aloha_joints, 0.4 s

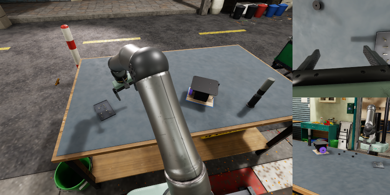R joints -16 40 2 83 -14 56 3, 626 136 111, 8 -17 -98, -36 91 -18, 110. Torso joints 440. Base. Camera 12 135 694, 69 -13 -71, -18 -98 0
[-0.276, 0.700, 0.029, 1.453, -0.244, 0.982, 0.055, 1.00, 0.440, 0.000, 0.000, 0.000]

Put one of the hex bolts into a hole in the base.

[-0.302, 0.738, 0.138, 1.440, -0.166, 0.883, 0.006, 1.00, 0.440, 0.000, 0.000, 0.000]
